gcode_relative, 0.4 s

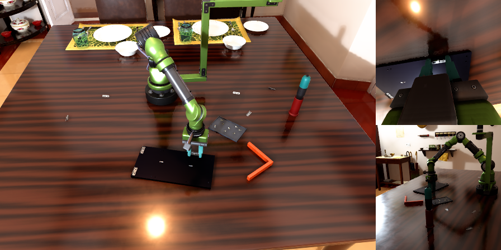R 424 128 25, 0 0 -100, 25 97 0, 35. Camera 1111 41 865, -71 6 -70, 9 100 0

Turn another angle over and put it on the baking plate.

G91 G1 X0.0 Y-0.3 Z-2.2 A0.0 B0.0 C0.0 S21.6
